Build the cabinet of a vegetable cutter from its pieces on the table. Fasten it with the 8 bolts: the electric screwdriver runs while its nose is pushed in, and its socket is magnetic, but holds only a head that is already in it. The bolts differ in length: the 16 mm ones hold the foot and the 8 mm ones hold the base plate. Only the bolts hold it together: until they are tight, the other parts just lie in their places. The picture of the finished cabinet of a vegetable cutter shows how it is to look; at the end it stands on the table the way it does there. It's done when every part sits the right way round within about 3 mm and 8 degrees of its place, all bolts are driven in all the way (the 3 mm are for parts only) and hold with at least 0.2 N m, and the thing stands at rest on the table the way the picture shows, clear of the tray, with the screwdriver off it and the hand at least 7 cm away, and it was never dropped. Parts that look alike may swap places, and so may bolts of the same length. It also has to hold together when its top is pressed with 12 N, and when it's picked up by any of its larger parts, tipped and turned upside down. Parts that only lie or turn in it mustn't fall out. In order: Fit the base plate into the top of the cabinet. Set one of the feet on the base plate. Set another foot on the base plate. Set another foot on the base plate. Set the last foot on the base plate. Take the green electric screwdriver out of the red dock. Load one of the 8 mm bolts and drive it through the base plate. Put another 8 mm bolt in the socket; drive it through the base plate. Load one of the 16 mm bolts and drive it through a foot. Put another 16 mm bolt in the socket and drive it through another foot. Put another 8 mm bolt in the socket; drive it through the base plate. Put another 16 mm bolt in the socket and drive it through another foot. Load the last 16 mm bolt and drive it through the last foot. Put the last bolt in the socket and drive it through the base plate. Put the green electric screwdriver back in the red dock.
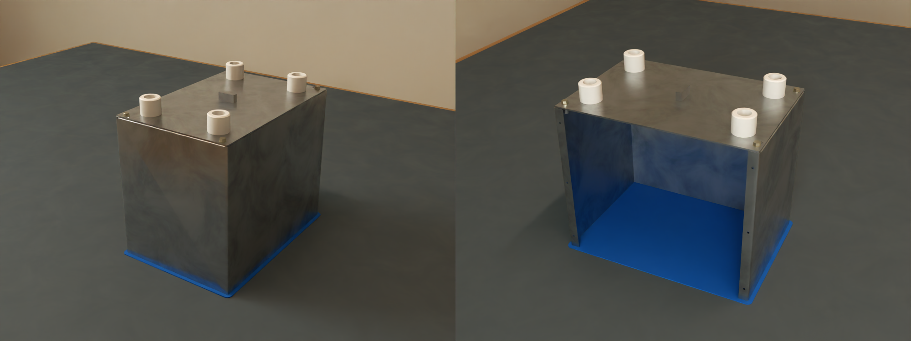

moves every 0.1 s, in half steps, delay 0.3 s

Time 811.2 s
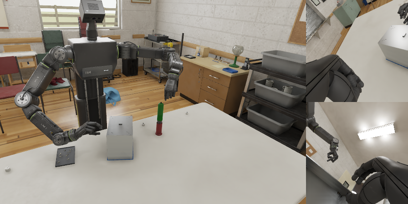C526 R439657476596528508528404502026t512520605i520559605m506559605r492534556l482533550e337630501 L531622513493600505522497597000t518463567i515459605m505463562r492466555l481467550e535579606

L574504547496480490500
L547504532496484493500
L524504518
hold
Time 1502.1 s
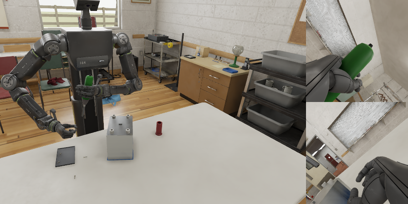C526 R409657477597509524524500403010t514524591i515555592m505537562r492534555l482533548e311611520 L418596477420465451444515581000t514455602i517435605m504462604r490450602l477450591e478630578

R459518507485488547500
R458522509485488547500i500503503
R456528510486488548500t500498501
R456532513486488548500
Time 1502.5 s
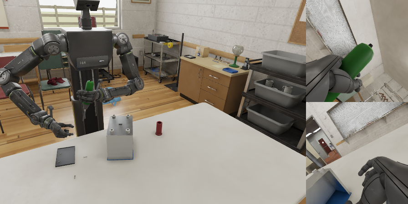C526 R403660477590535528529501404041t513504599i512578601m505536562r492534556l482533549e305602517 L418602477420465451444515581000t514455602i517435605m504462604r490450602l477450591e481629578

R456534513486488548500
R456534513486488548500
R458536515486488548500
R459536516486488548500
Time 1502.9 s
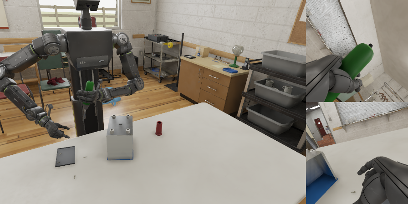C526 R395665478575559530535502407047t513498604i512581604m505536562r492534556l482532550e301596516 L418602477420465451444515581000t514455602i517435605m504462604r490450602l477450591e481629578

R461536514486488548500
R463536514486488548500
R469536514486488548500
R473536513486488548500
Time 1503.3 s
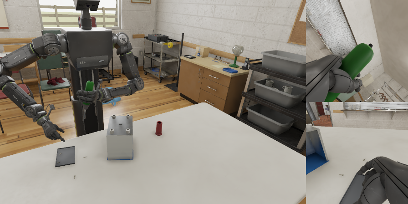C526 R387672480554579529541505409048t513498603i512581604m505536562r492534556l482532550e300593515 L418602477420465451444515581000t514455602i517435605m504462604r490450602l477450591e481629578

R477534512486488548500
R482532510486488548500
R487530510488490547500e523534494
R493528510488490541500
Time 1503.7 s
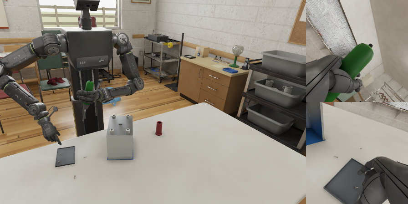C526 R381679482528593525545510411048t513498603i512581604m505536562r492534556l482532550e300594515 L418602477420465451444515581000t514455602i517435605m504462604r490450602l477450591e481629578

R496524507490492533500
R499520504493494521500
R500512503
R500508503
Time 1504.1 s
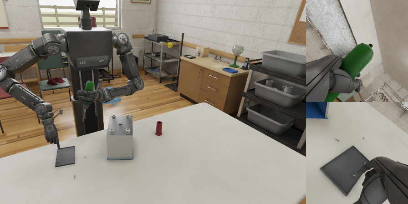C526 R377684483504598519547515413048t513498603i512581604m505536562r492534556l482532550e303599515 L418602477420465451444515581000t514455602i517435605m504462604r490450602l477450591e481629578

R500504503500500503500
hold
hold
hold
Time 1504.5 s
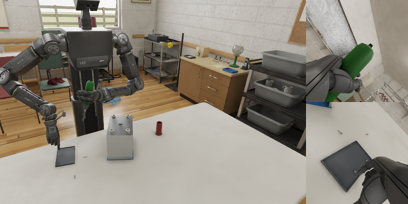C526 R377688483492598516548518414048t513498603i512581604m505536562r492534556l482532550e306602515 L418602477420465451444515581000t514455602i517435605m504462604r490450602l477450591e481629578

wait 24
R500500503
R501506501
R501514501
R501522501
R501522501
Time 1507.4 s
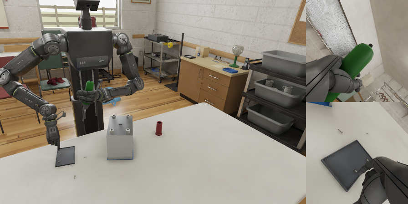C526 R376688483491598516547518414048t513498603i512581604m505536562r492534556l482532550e306603515 L418602477420465451444515581000t514455602i517435605m504462604r490450602l477450591e481629578

R503518500
R506512500
R508508500
R511502500
